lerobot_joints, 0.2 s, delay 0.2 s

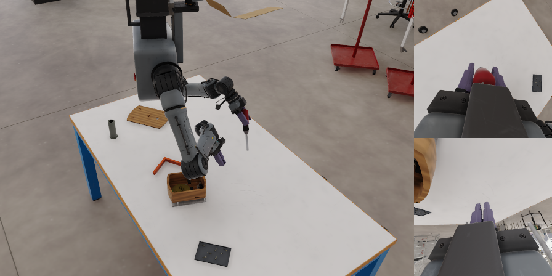R joints 15 41 -70 120 -36 -97 -37, 297 -184 897, 43 -32 -84, 59 81 0, 8. L joints 12 1 -51 116 12 -86 19, 427 -101 1091, 50 -36 -78, -43 -89 14, 39. Torso joints 568. Base. Camera -44 -1605 2277, 14 75 -64, 99 -16 3
{"right_j1.pos": 14.8, "right_j2.pos": 41.3, "right_j3.pos": -70.0, "right_j4.pos": 120.1, "right_j5.pos": -35.7, "right_j6.pos": -96.6, "right_j7.pos": -37.2, "right_grip.pos": 8, "left_j1.pos": 12.4, "left_j2.pos": 1.3, "left_j3.pos": -51.2, "left_j4.pos": 116.4, "left_j5.pos": 12.0, "left_j6.pos": -86.3, "left_j7.pos": 18.5, "left_grip.pos": 42, "t1.pos": 568.3, "forward.pos": 0.0, "left.pos": 0.0, "turn_left.pos": 0.0}

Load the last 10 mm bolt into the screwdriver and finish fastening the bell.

{"right_j1.pos": 14.5, "right_j2.pos": 41.5, "right_j3.pos": -70.0, "right_j4.pos": 120.2, "right_j5.pos": -35.7, "right_j6.pos": -96.7, "right_j7.pos": -37.2, "right_grip.pos": 9, "left_j1.pos": 12.5, "left_j2.pos": 1.3, "left_j3.pos": -51.6, "left_j4.pos": 116.5, "left_j5.pos": 12.1, "left_j6.pos": -86.3, "left_j7.pos": 18.8, "left_grip.pos": 0, "t1.pos": 568.4, "forward.pos": 90.5, "left.pos": 42.4, "turn_left.pos": 2.0}
